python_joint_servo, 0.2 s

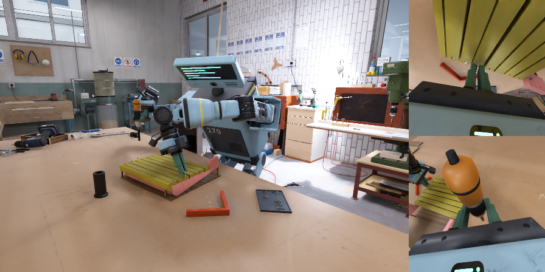R joints 99 68 -37 136 -111 73 39, 516 -243 985, 75 35 -56, 42 -91 0, 35. L joints 137 12 -105 61 -91 102 -40, 643 169 846, 0 41 -91, -100 -5 -2, 6. Torso joints 265. Base. Camera 1240 719 1153, -78 -59 -22, -60 80 0
right.servo_j([1.728, 1.179, -0.639, 2.371, -1.943, 1.274, 0.673])
right.gripper.move(0.035)
left.servo_j([2.385, 0.201, -1.826, 1.064, -1.586, 1.787, -0.706])
left.gripper.move(0.006)
torso.move(0.265)
base.move(0.000, 0.000, 0.000)

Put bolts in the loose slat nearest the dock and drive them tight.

right.servo_j([1.729, 1.180, -0.638, 2.372, -1.942, 1.273, 0.674])
right.gripper.move(0.000)
left.servo_j([2.381, 0.200, -1.826, 1.065, -1.588, 1.783, -0.702])
left.gripper.move(0.000)
